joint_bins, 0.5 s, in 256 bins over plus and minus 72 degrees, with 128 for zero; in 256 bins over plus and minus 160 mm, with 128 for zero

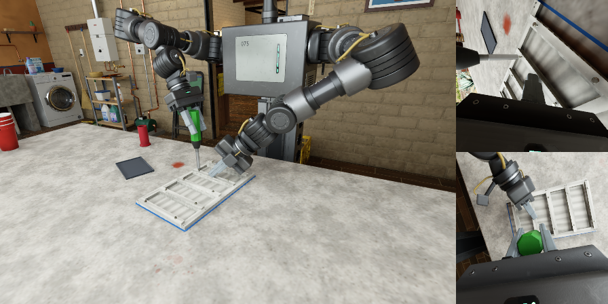R joints 105 20 -106 106 -49 11 94, 505 -14 166, 2 45 -89, 100 -5 0, 31. L joints 89 30 -124 110 -11 -12 -4, 509 38 31, 23 -67 -70, -23 66 -71, 0. Torso joints 653. Base. Camera 1031 457 388, -75 -52 -40, -56 83 -3

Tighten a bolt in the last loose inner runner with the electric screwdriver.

127 128 128 129 128 127 128 0 128 128 128 128 128 128 128 0 128 128 128 128
